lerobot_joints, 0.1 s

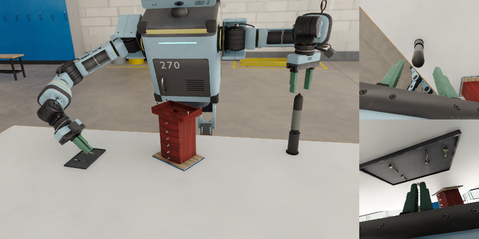R joints 73 55 -61 79 -66 63 -76, 537 -294 43, 10 70 -71, -98 17 3, 6. L joints 118 89 -79 113 -85 102 -116, 380 487 263, 0 0 -100, 64 -77 0, 62. Torso joints 421. Base. Camera 1449 275 575, -90 -20 -38, -20 98 -4
{"right_j1.pos": 72.6, "right_j2.pos": 55.4, "right_j3.pos": -60.7, "right_j4.pos": 78.7, "right_j5.pos": -66.5, "right_j6.pos": 62.7, "right_j7.pos": -75.7, "right_grip.pos": 5, "left_j1.pos": 117.7, "left_j2.pos": 88.7, "left_j3.pos": -78.8, "left_j4.pos": 112.6, "left_j5.pos": -84.6, "left_j6.pos": 102.4, "left_j7.pos": -115.7, "left_grip.pos": 56, "t1.pos": 420.7, "forward.pos": 0.0, "left.pos": 0.0, "turn_left.pos": 0.0}

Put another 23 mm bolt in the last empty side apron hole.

{"right_j1.pos": 77.1, "right_j2.pos": 55.9, "right_j3.pos": -62.4, "right_j4.pos": 82.9, "right_j5.pos": -68.0, "right_j6.pos": 65.3, "right_j7.pos": -60.3, "right_grip.pos": 0, "left_j1.pos": 117.7, "left_j2.pos": 88.8, "left_j3.pos": -78.9, "left_j4.pos": 112.5, "left_j5.pos": -84.6, "left_j6.pos": 102.3, "left_j7.pos": -115.8, "left_grip.pos": 56, "t1.pos": 420.8, "forward.pos": 0.2, "left.pos": 0.0, "turn_left.pos": 0.0}
